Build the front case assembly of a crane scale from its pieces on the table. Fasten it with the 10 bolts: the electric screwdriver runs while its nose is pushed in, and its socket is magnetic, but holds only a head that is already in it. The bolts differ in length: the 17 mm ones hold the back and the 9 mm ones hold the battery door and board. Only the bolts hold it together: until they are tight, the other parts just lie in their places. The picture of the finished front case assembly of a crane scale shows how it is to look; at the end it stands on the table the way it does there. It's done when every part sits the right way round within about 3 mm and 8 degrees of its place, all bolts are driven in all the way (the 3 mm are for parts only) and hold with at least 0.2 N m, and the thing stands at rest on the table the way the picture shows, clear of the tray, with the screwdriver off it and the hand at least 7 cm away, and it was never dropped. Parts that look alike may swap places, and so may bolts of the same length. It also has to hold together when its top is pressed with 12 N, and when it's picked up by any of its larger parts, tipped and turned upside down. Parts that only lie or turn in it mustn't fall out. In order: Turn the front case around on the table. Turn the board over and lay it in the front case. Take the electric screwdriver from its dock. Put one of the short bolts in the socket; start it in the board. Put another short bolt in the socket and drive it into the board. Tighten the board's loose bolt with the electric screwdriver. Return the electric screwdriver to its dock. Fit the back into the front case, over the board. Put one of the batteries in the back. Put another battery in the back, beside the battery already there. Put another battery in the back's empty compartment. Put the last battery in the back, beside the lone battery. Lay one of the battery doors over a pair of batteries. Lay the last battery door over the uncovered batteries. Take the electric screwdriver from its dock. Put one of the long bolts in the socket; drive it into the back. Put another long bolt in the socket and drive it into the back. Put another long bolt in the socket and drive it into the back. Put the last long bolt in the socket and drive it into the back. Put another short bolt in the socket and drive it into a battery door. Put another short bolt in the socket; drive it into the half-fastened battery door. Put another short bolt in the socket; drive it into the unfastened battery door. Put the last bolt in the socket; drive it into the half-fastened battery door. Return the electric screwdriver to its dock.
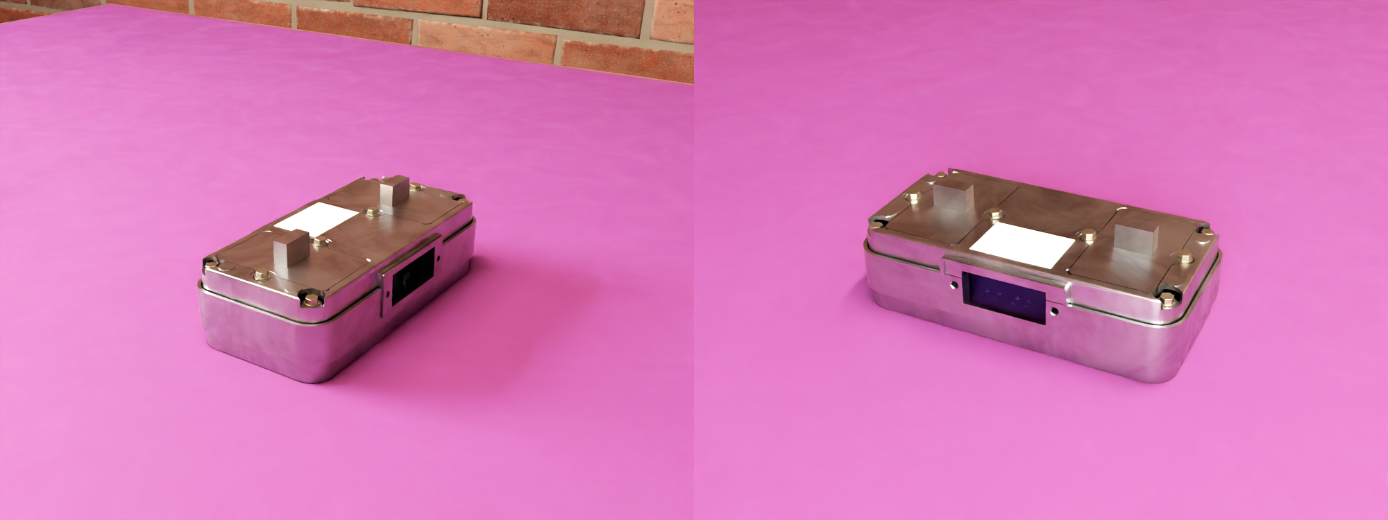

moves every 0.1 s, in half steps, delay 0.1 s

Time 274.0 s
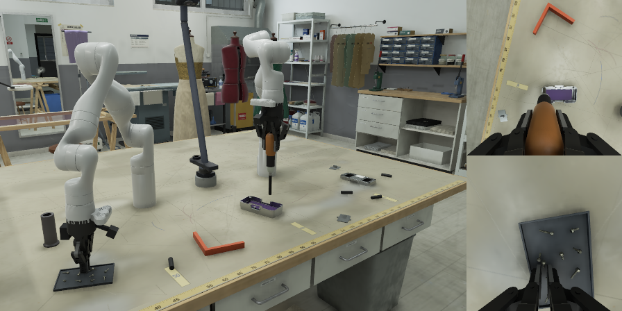C516 R390647480495600501508502400008e396506530 L529583566499600498421501561036e521494644

hold
hold
hold
Re487502500
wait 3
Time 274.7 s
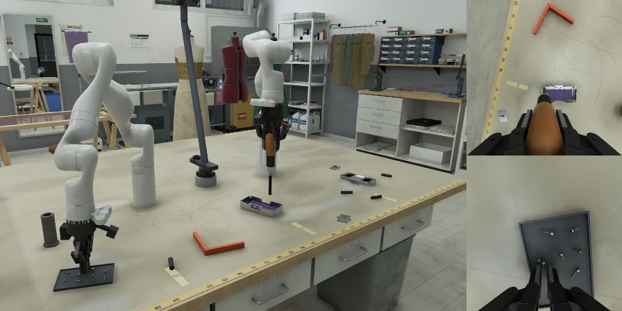C516 R390647480495600501508502400008e395507531 L529583566499600498421501561036e521494644

hold
hold
R500504500500500500492
hold
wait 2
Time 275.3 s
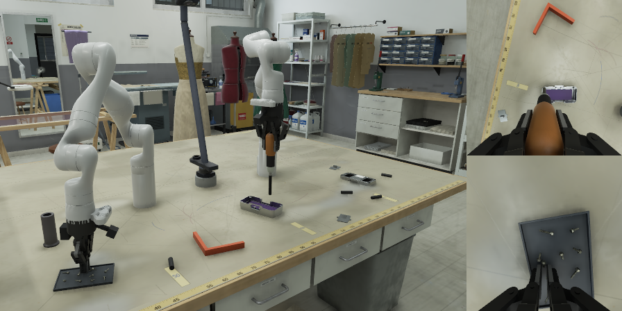C516 R390647480495600501508502400002e395507531 L529583566499600498421501561036e521494644

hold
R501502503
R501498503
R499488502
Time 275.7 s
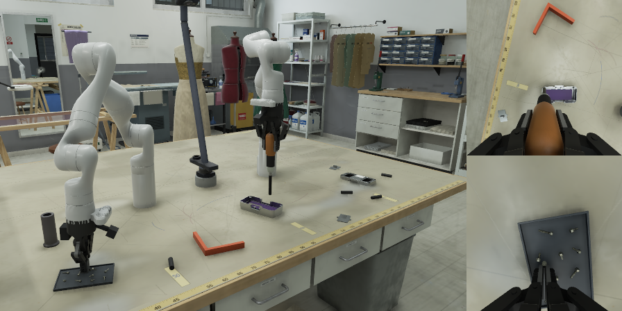C516 R390647480495600501507502400002e395506531 L529583566499600498421501561036e521494644

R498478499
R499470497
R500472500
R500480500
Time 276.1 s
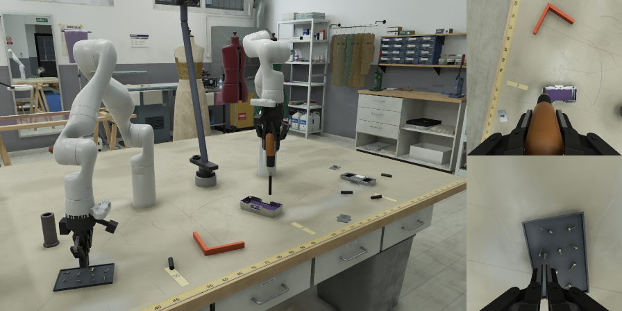C516 R390642480495600501508502400004e395504534 L529583566499600498421501561036e521494644

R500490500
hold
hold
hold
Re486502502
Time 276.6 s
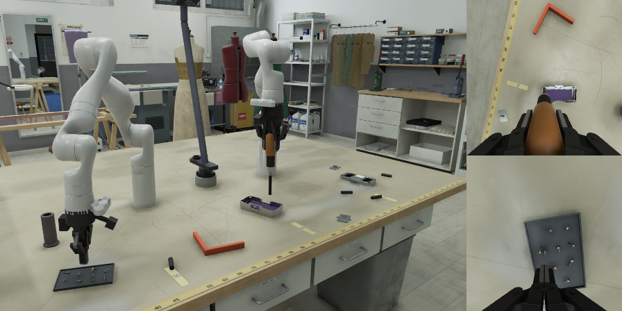C516 R390641480495600501507502400000e395503534 L529583566499600498421501561036e521494644

R500498500500500500514
R500496500500500500509
R502494501
hold
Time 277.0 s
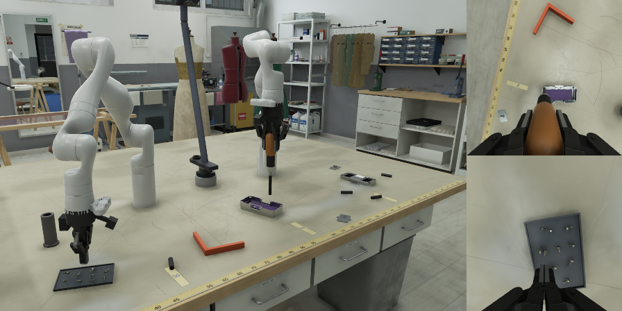C516 R390640480495600501508502400006e393503535 L529583566499600498421501561036e521494644

hold
R500500500
hold
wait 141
R502498496500494500500
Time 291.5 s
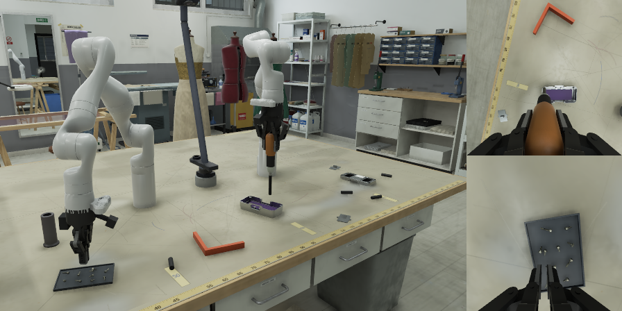C516 R390640480495600501508502400008e393503535 L529583566499600498421501561036e521494644

R506496488500484500500
R512494477500472500500
R516494470500460500500
R517496471500460500500
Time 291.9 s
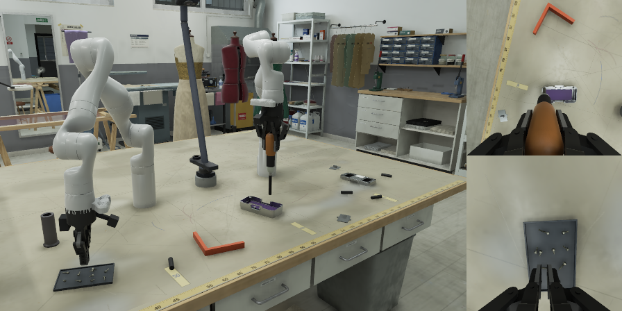C516 R393639476495600500527502404008e392504534 L529583566499600498421501561036e521494644

R513506480500472500500
R508510488500484500500
R505506496
hold
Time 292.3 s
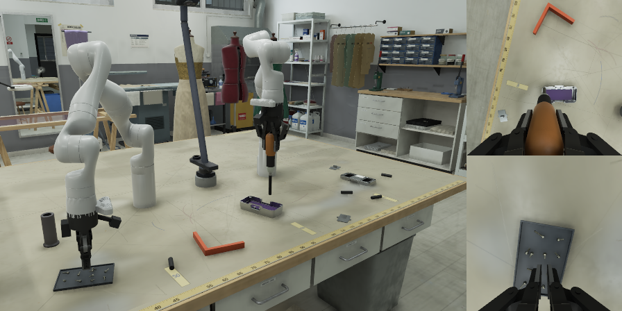C516 R395640473495600500541502409008e391506532 L529583566499600498421501561036e521494644

hold
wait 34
R500506500
R498514499
R497520501500502500500
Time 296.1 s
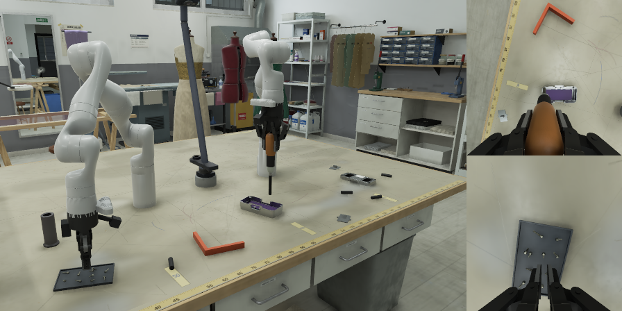C516 R395640472495600500541502409008e391507531 L529583566499600498421501561036e521494644

R499520502
R501516503
hold
hold
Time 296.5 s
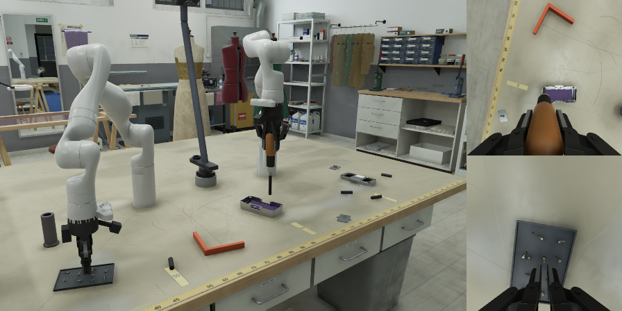C516 R395644473495600500540502408008e391508530 L529583566499600498421501561036e521494644

hold
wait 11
R500502500
R500504500
R500506500
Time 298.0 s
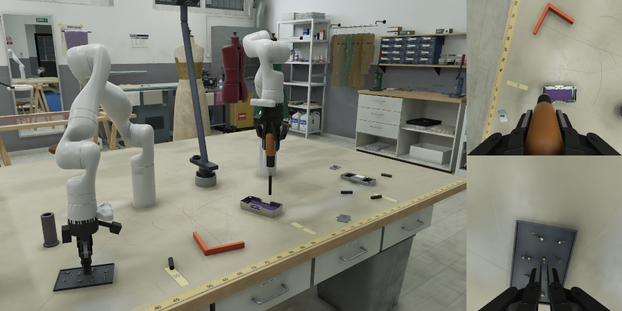C516 R395644473495600499540501408008e391508529 L529583566499600498421501561036e521494644

R500508500
R500510500
R499512502
R500510500
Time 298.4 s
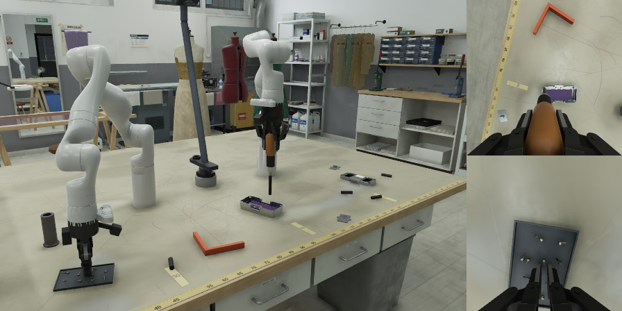C516 R395646473495600500540502408008e391509528 L529583566499600498421501561036e521494644

R500508500
hold
hold
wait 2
Re491504500
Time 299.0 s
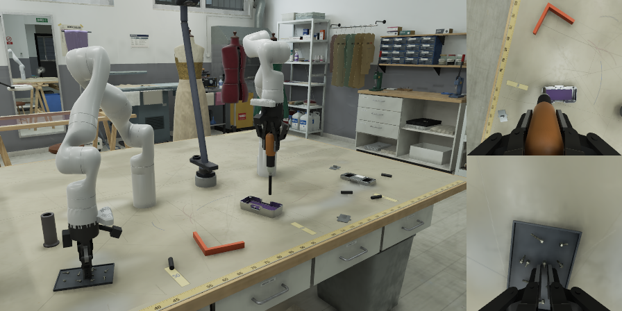C516 R395647473495600500540502408008e391510528 L529583566499600498421501561036e521494644

hold
hold
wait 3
R500502500500500500492
hold
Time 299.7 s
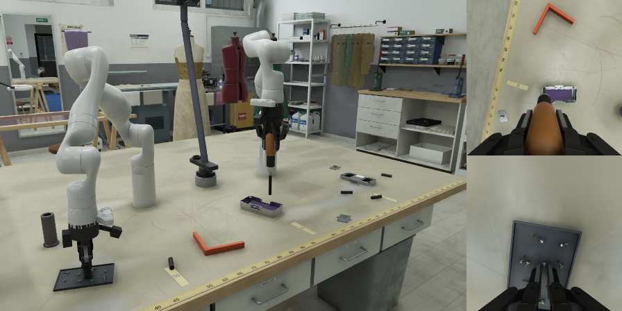C516 R395647473495600500540502408008e390510528 L529583566499600498421501561036e521494644

hold
hold
hold
hold
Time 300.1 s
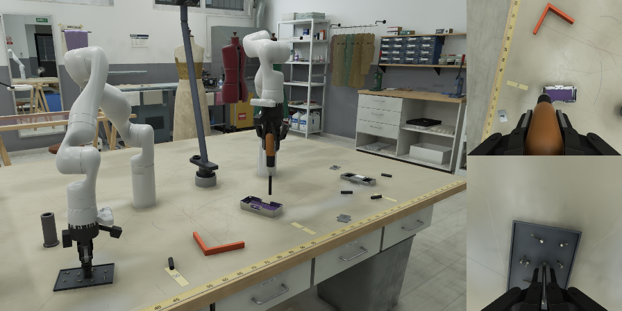C516 R395647473495600500540502408002e390510528 L529583566499600498421501561036e521494644

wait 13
R500498500
R500490500
R498480499
R499472497
R500472500
R500476500
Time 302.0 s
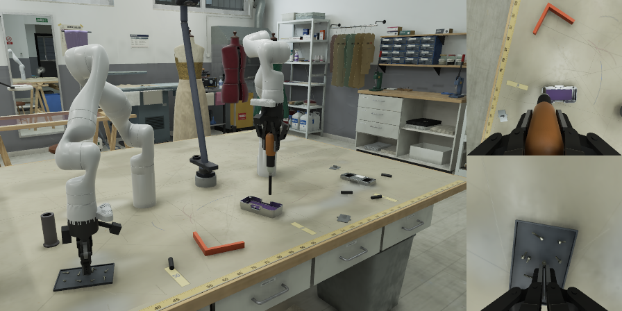C516 R395644473495600500540502408002e390508530 L529583566499600498421501561036e521494644

R500486500
hold
hold
hold
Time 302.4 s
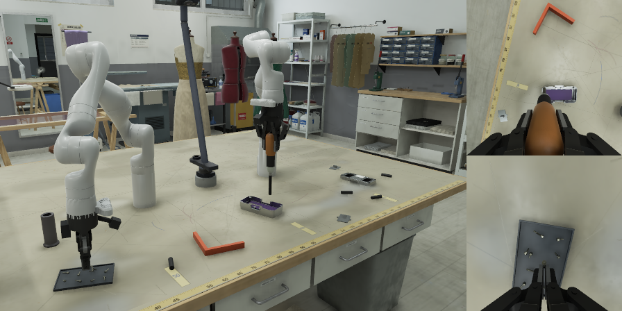C516 R395640473495600500540502408002e390507531 L529583566499600498421501561036e521494644

Re488502501
hold
hold
hold
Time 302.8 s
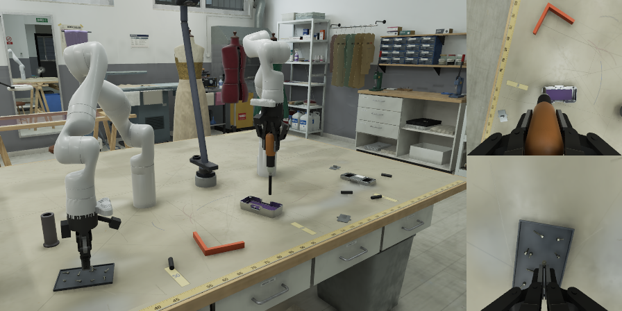C516 R395641473495600500540502408002e388507531 L529583566499600498421501561036e521494644

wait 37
R501490503
R504478505501500498500
R522476523502496492500
R542490549508494484500
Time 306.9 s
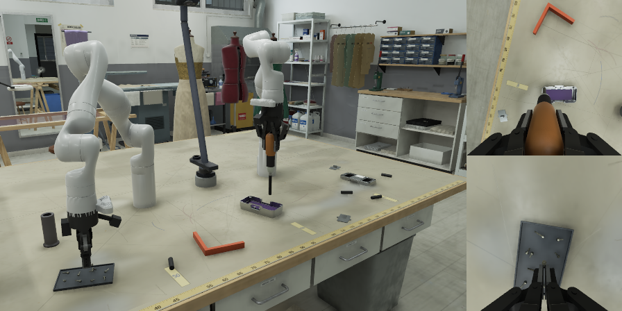C516 R395638473496600500540501408002e388506533 L529583566499600498421501561036e521494644

R556500570511490479500
R564502576513490475500
R570500579514490473500
R571500580515488472500
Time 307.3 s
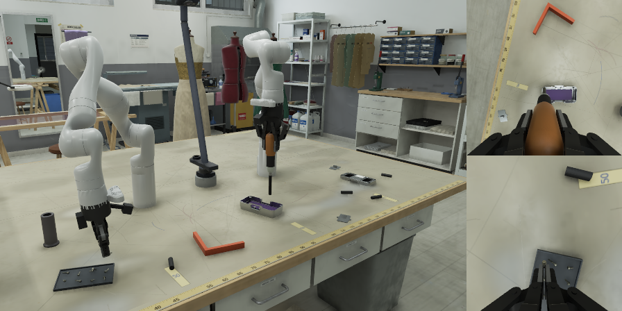C516 R408637488512599508546502411002e381503538 L529583566499600498421501561036e521494644

R570500581516488473500
R570500583516488472500
R570498581516488473500 L500498500
R570498581518490473500
